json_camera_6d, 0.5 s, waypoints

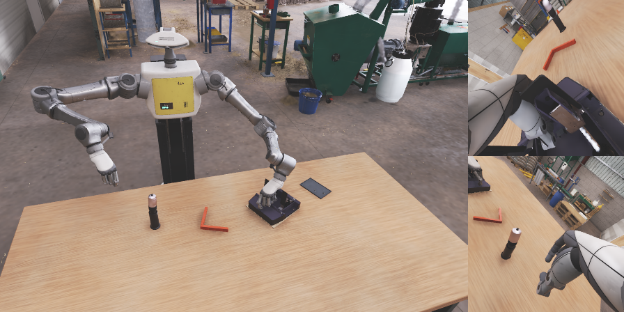R -516 114 1303, -3 81 58, 65 45 -60, 13, tips 16 30 122, 18 71 123, 7 47 80, -11 43 71. L 164 247 1524, 1 89 45, 75 -30 59, 32, tips 15 -19 121, 15 -89 124, 7 -47 80, -11 -43 71. Base. Camera 1892, 4 -81 -58
{"right": {"position": [-0.516, 0.114, 1.303], "rotation": [0.755, -0.360, 0.548, 0.655, 0.455, -0.604], "gripper": 0.013, "thumb": [0.016, 0.030, 0.122], "index": [0.018, 0.071, 0.123], "middle": [0.007, 0.047, 0.080], "ring": [-0.011, 0.043, 0.071]}, "left": {"position": [0.164, 0.247, 1.524], "rotation": [-0.665, -0.334, 0.669, 0.747, -0.304, 0.591], "gripper": 0.032, "thumb": [0.015, -0.019, 0.121], "index": [0.015, -0.089, 0.124], "middle": [0.007, -0.047, 0.080], "ring": [-0.011, -0.043, 0.071]}, "base": [0.000, 0.000, 0.000]}

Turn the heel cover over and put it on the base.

{"right": {"position": [-0.517, 0.115, 1.303], "rotation": [0.755, -0.360, 0.548, 0.655, 0.455, -0.604], "gripper": 0.013, "thumb": [0.016, 0.030, 0.122], "index": [0.018, 0.071, 0.123], "middle": [0.007, 0.048, 0.080], "ring": [-0.011, 0.043, 0.071]}, "left": {"position": [0.170, 0.246, 1.529], "rotation": [-0.665, -0.336, 0.667, 0.747, -0.309, 0.589], "gripper": 0.017, "thumb": [0.015, -0.029, 0.120], "index": [0.017, -0.074, 0.121], "middle": [0.007, -0.047, 0.077], "ring": [-0.011, -0.044, 0.068]}, "base": [0.000, 0.000, 0.000]}
